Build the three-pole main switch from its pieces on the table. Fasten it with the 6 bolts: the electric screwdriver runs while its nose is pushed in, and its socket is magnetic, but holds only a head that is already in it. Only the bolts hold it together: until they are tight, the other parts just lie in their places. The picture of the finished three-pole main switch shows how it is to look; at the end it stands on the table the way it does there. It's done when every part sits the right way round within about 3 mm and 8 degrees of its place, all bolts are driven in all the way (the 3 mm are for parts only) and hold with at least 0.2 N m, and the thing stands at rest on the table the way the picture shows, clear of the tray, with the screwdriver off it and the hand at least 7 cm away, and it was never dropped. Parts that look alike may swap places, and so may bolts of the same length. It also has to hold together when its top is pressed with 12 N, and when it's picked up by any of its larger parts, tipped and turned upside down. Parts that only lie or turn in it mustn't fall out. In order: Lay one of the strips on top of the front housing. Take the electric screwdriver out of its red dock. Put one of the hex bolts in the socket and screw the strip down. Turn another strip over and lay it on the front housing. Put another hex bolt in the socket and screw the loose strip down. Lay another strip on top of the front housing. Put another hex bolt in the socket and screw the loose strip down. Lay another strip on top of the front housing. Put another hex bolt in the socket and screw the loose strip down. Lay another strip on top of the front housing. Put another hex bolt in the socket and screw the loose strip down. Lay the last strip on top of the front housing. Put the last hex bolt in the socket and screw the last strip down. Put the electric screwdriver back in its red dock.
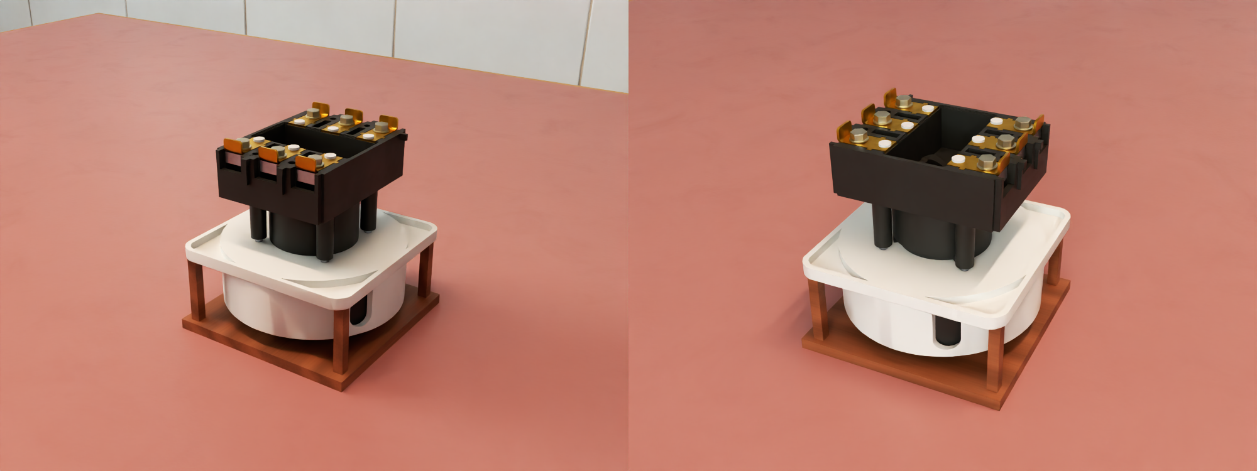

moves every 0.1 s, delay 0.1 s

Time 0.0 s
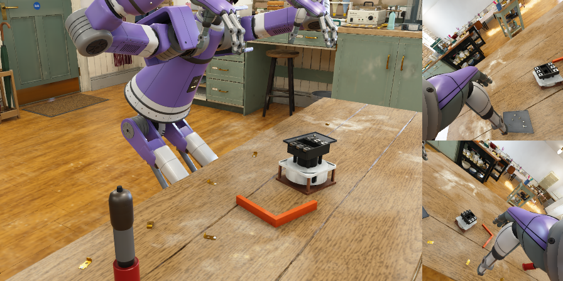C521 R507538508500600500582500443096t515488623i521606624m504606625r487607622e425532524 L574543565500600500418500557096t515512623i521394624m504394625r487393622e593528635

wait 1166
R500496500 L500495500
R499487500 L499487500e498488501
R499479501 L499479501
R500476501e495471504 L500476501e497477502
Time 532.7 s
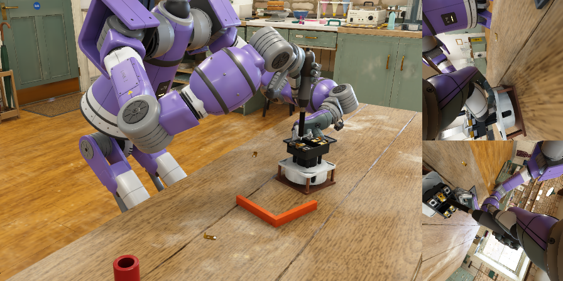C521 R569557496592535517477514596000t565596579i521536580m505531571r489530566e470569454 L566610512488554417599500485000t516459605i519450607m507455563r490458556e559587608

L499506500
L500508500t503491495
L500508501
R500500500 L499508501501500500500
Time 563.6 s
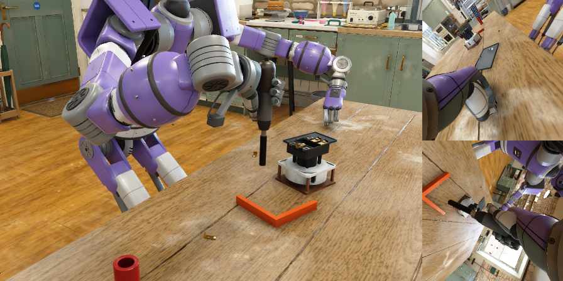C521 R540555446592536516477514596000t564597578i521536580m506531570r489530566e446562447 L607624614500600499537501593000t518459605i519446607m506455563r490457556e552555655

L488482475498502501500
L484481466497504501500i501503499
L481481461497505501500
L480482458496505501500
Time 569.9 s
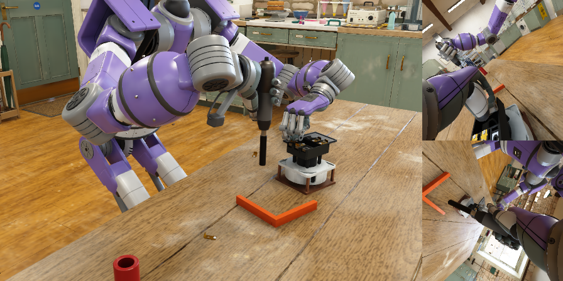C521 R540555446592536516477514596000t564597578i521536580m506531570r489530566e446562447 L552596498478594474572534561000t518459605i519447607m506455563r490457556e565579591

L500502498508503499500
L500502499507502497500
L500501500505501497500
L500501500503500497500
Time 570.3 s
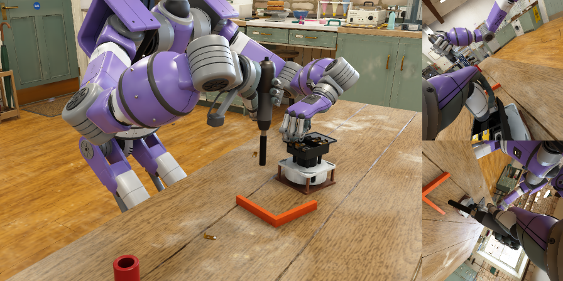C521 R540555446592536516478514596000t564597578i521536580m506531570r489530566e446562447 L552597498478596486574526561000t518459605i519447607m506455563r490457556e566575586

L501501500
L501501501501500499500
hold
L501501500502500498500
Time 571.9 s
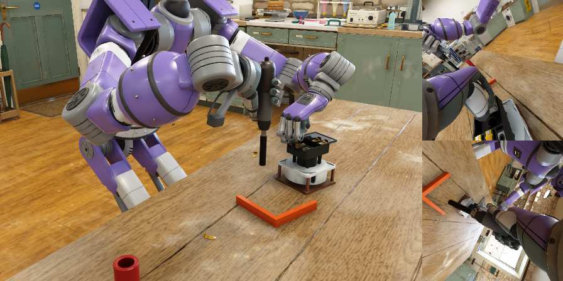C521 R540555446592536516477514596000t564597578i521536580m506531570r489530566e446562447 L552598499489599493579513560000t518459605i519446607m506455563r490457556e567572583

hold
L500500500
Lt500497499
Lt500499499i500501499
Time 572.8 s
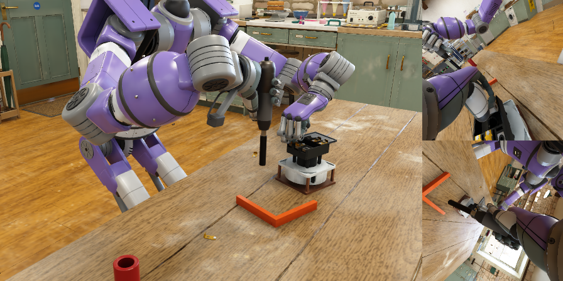C521 R540555446592536516477514596000t564597578i521536580m506531570r489530566e446562447 L552597498489599492577514562000t518460606i519445607m506455563r490457556e567573584

Lm500500501
Lt500503500i500497500m500501505r500502505
Lm500502507r500503506
L500499500t500502500i500498500m500502505r500502508
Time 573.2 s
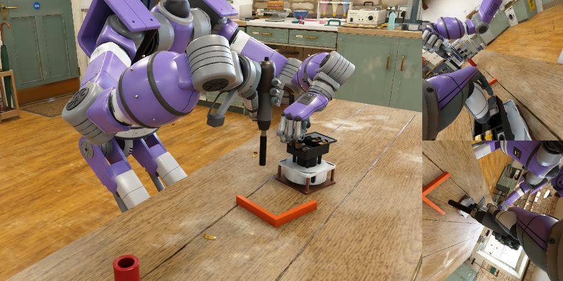C521 R540555446592536516477514596000t564597578i521536580m506531570r489530566e446562447 L552597498489599492577514562000t518463606i519442607m506456566r490458558e567573584

L501493499m500501504
L501486498m500500502
L502483497502499497500t500501501m500500502r500500501
L503482495504499494500m500500502r500500501
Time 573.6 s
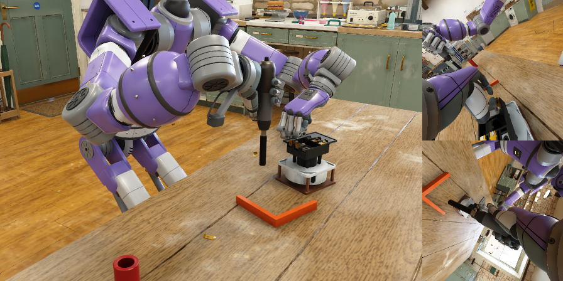C521 R540555446592536516477514596000t564597578i521536580m506531570r489530566e446562447 L553594498489599493577513562001t518465606i518440607m506457571r490460565e567571583

L502487495504498493500m500500502r500500501
L501493497504498494500m500499502
L500497499502499496500
Lm500499501
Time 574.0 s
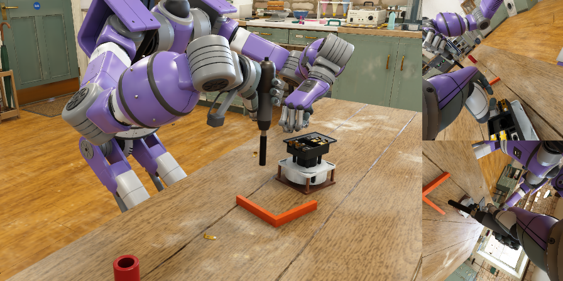C521 R540555446592536516477514596000t564597578i521536580m506531570r489530566e446562447 L554589496498600499576502565002t518466607i518440607m506457573r490460566e569566579

hold
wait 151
R502496504 L501494499
R506491510500500501500 L502486498
R513489521 L513481500
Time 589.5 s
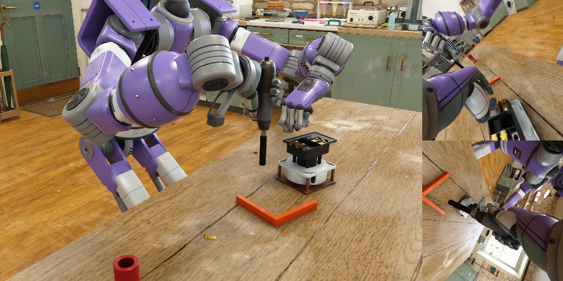C521 R541555446592536516478514596000t564597578i521536580m506531570r489530566e446561447 L554588496499600499576502565003t518466607i518440607m506456574r490460566e569565578

R520490532501500502500 L531483504e507482499
R524493538502500502500 L543489508
R527494542503500501500e518503502 L548496512
R527496543503500501500 L548502515t499496500i500504501
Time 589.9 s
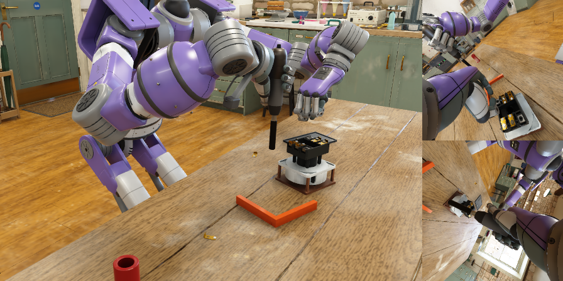C521 R548551459591537517477513597000t564597578i521536580m506531570r489530566e452562448 L565581498499600498576502565003t518466607i518440607m506456574r490460566e571559578

R526497544503500502500 L548506517
R526498544 L547508519t500496500i500505500
R526499542502500501500 L544510521i501506499
R526501542503500501500e525503508 L542513524
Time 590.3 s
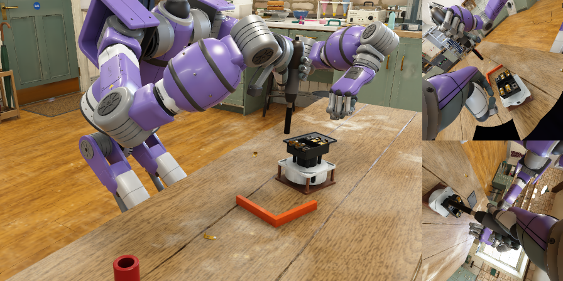C521 R560550477591538518477509597000t564597579i521536580m506531570r489530566e461564450 L585584505499600498576502565000t517462607i518444608m506456574r490460566e573555580

R526503542503500502500 L541515527t500497500
R526504542 L537516532501497499500t500496500
R525506541502500501500 L531518535501492499500t500499498
R526507542503500501500e527504514 L524520537501487499500t501497497i501505498m500500498r500500498
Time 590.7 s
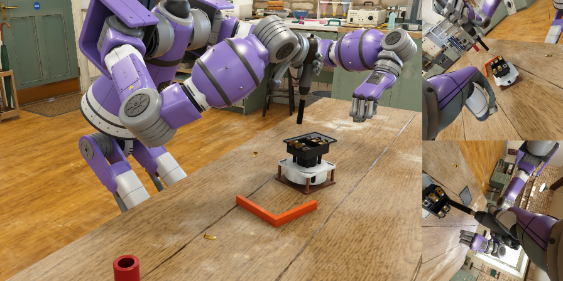C521 R571551495590539519477505597000t564597579i521536580m506531570r489530566e473566454 L602589516499600498575502566000t517460607i519448608m506456574r490460566e574553582

R526507542503500501500 L516519535500484499500t501496497i501506497m500500497r500500497e503514544
R525508541502500502500 L508517532500482500500m500500497r500500497
R525510543502500502500 L502516530500481500500m500500497r500500497
R525511542503500501500 L498515526500481500500m500500497r500500497
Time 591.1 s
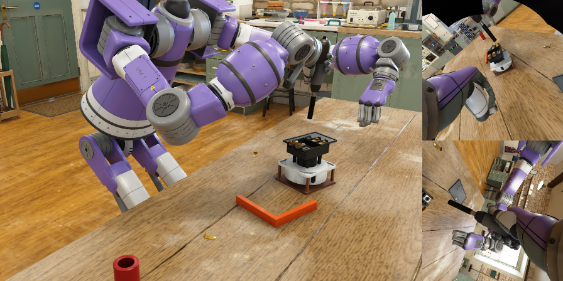C521 R582555513589540521477501597000t564597579i521536580m506531570r489530566e485567461 L610598531500600499559501581000t518460606i520449608m506456571r490460563e575559599

R525512541503500501500 L495515525500481500500m500500497r500500497
R525514538502500502500 L493514524500481500500m500500497r500499497
R524515537502500502500e522502524 L491513524500481500500m500500497r500499497
R518513528502500501500 L490512522500482500500m500500497
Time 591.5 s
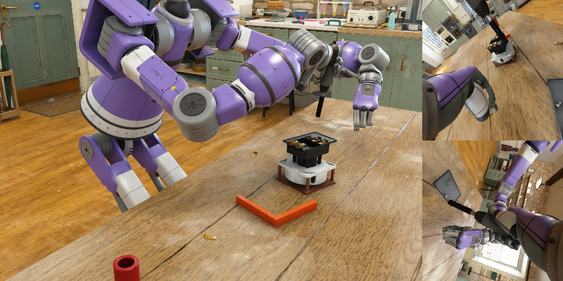C521 R592560531589541523477497597000t564597579i521536580m506531570r489530566e496569472 L608604542500600499534500594000t518460606i520449608m506456567r490459559e571564618

R512512519 L489512521500482501500m500500497r500499498
R506508510 L488512520499482501500m500499498
R502503503 L488512519500482500500m500499498r500499499
L487512519500481500500m500499499r500499499
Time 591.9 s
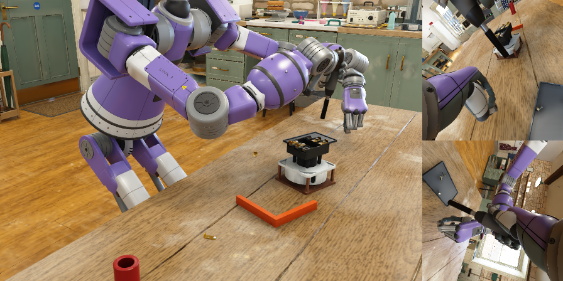C521 R598565540588541523477495597000t564597579i521536580m506531570r489530566e501571478 L603609551500600499507501600000t518460606i520449608m507456564r490458556e564564634

L486512518500481500500
L486512518500482500500
R500500500 L486512517500482500500
L487513516500482500500
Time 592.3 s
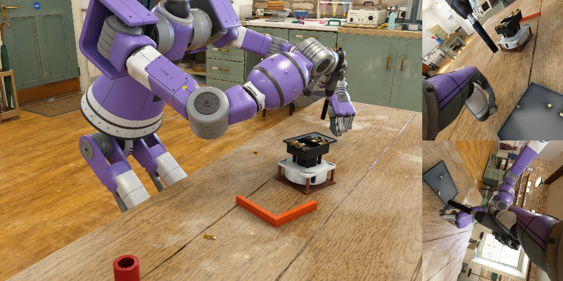C521 R598565540588540523477495597000t564597579i521536580m506531570r489530566e501571478 L598614559500600500480500598000t518460606i520449608m507455563r490457555e558560647

L487514515500483500500
L489514512500487501500
L493514508
L495511503500498500500
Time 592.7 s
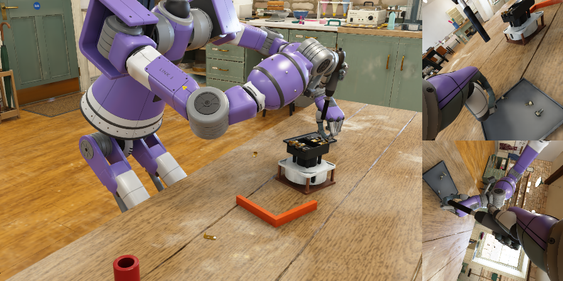C521 R598565540588540523477495597000t564597579i521536580m506531570r489530566e501571478 L592620565500600500457500590000t518460606i520449608m507455563r490457555e554555654

L495506500
L494501498
L494500497
L494500496
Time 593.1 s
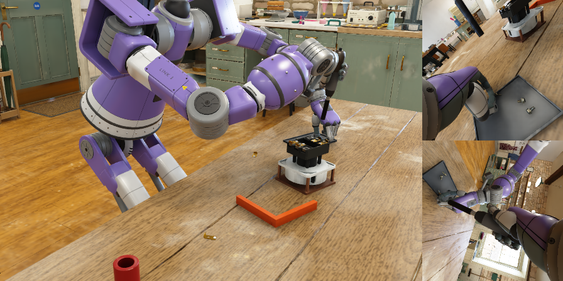C521 R598565540588540523477495597000t564597579i521536580m506531570r489530566e501571478 L590623566500600500456500590000t518460606i520449608m507455563r490457555e553555654

L494500497
L494500497
L493500497
L493500497
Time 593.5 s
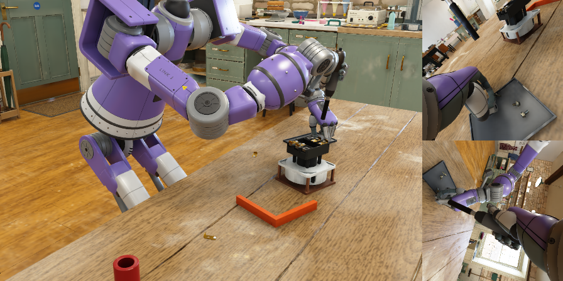C521 R598565540588540523477495597000t564597579i521536580m506531570r489530566e501571478 L588623564500600500456500590000t518460606i520449608m507455563r490457555e553556654

L494499497
L496499498
hold
L499496499500501500500
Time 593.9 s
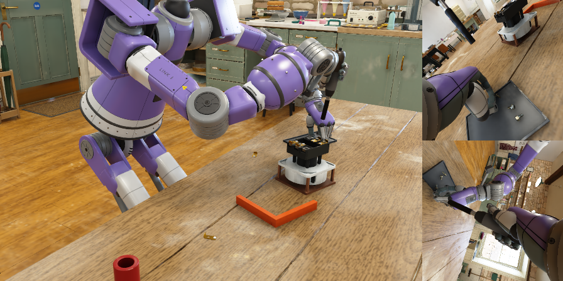C521 R598565540588540523477495597000t564597579i521536580m506531570r489530566e501571478 L585623563500600500456500590000t518460606i520449608m507455563r490457555e553556654

L499490498500502500500
L499488498500506500500
L500491498500512500500
L500495499500516500500
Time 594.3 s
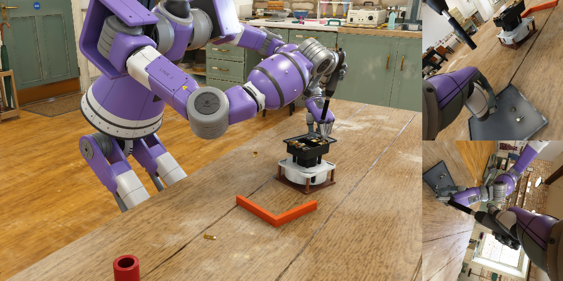C521 R598565540588540523477495597000t564597579i521536580m506531570r489530566e501571478 L585620562500600500460500592000t518460606i520449608m507455563r490457555e553555654

L500496498499517500500
L500496499499518500500t500497498i500502498m500500501r500500501
L500496499500519500500t500501499i499497499m500501505r500501505
L499497499500518500500t500507501i499491500m500501505r500504507
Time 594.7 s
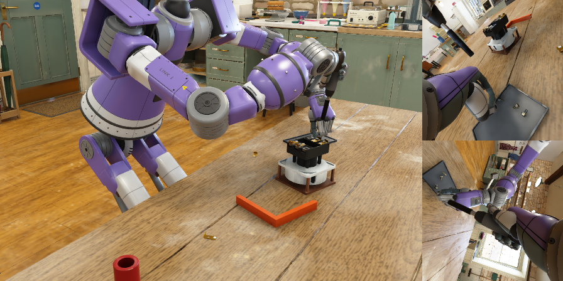C521 R598565540588540523477495597000t564597579i521536580m506531570r489530566e501571478 L585617562500600499483501599000t518460606i519449607m507455563r490457555e554555653

L499498498500518500500t500508502i499490501m500501506r500502507e505503493
L500498499500518500500t500506501i499493501r500501506
L500498499499518500500
L500498499499518501500m500500505
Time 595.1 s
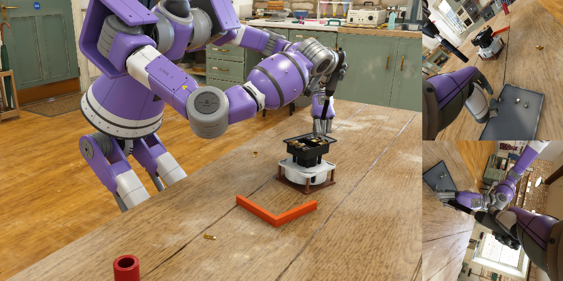C521 R598565540588540523477495597000t564597579i521536580m506531570r489530566e501570478 L585616561500600499510501599005t517467607i518439608m507457570r490460564e556556650

L500498499500518500500m500500502
L500498499500518500500m500500502
L500499500500517500500m500500501
L500499500500517500500
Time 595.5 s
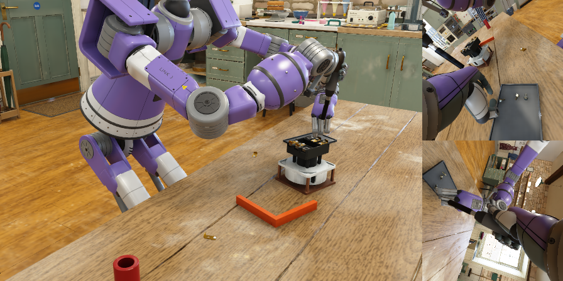C521 R598565540588541523477495597000t564597579i521536580m506531570r489530566e501571478 L584616561500600498536502593006t517468607i518438608m507457573r490460566e559560646

L500500500500516500500
L500500499500513500500
L500500499501509500500
L500499500501505500500
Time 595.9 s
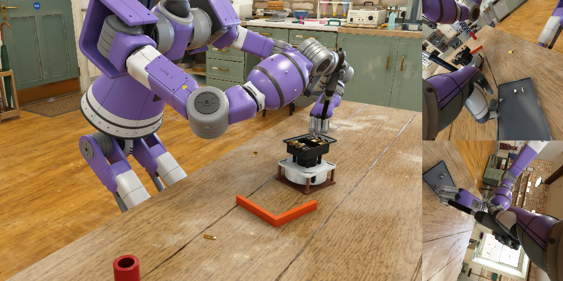C521 R598565540588541523477495597000t564597579i521536580m506531570r489530566e501571478 L584615561499600497557503582006t517468607i518438608m507457574r490460566e561563640

hold
hold
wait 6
L500501500
L498505501500498500500
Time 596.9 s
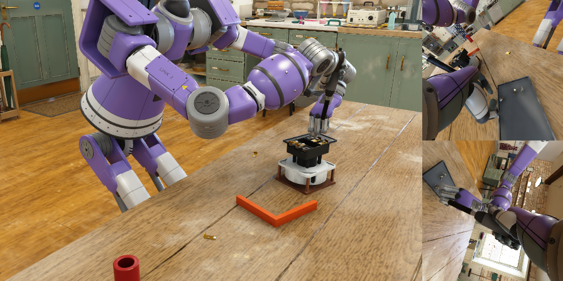C521 R598565540588540523477495597000t564597579i521536580m506531570r489530566e501571478 L584615561499600498560502580006t517468607i518438608m507457574r490460566e562564639

L495509502500497500500
L494512503500496500500
L494515503500496500500
L496514502500497500500
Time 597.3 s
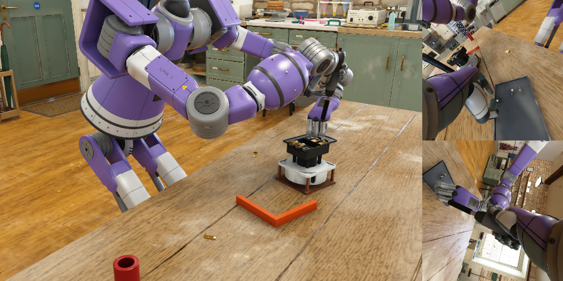C521 R598565540588540523477495597000t564597579i521536580m506531570r489530566e501571478 L583619561499600498557502582006t517468607i518438608m507457574r490460566e560564641

L498511501
L499508501
L499505500
L500503500
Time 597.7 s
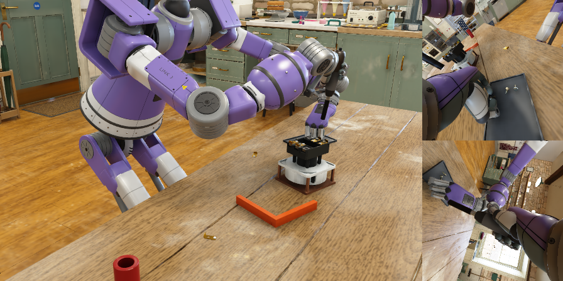C521 R598565540588541523477495597000t564597579i521536580m506531570r489530566e501571478 L582624562499600498555502584006t517468607i518438608m507457574r490460566e559566642

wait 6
L500502500
hold
L500503501
hold
hold
Lt500497500i500502501
Lt500498499i500501500
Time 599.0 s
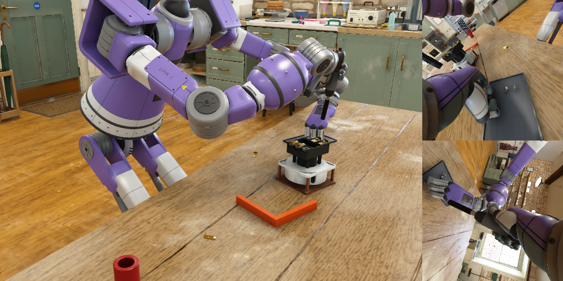C521 R598565540588540523477495597000t564597579i521536580m506531570r489530566e501571478 L582624562499600498555502584005t517468607i518439607m507457574r490460566e559566642

Lt501496498i501504499m500500498r500499498
Lt501495498i501505498m500500497r500500497
Lm500500497r500500497
L500500500500500500500m500500497r500500497
